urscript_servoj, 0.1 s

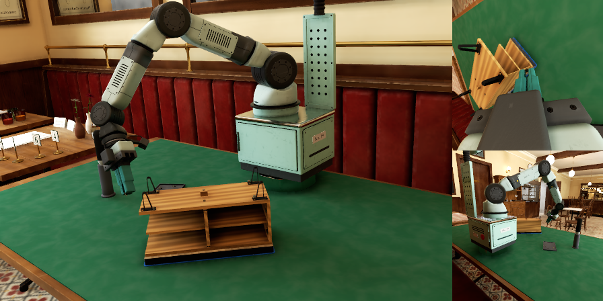R joints 27 56 3 90 49 49 -67, 541 -131 135, 24 56 -79, 14 -83 -55, 6. Camera 1178 846 573, -69 -66 -30, -67 74 -8
servoj([0.4754, 0.9694, 0.0594, 1.5675, 0.8615, 0.8494, -1.1734])
rq_move(238)

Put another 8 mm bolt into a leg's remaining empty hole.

servoj([0.3920, 0.9684, 0.0528, 1.4809, 0.7320, 0.8748, -1.2398])
rq_move(243)
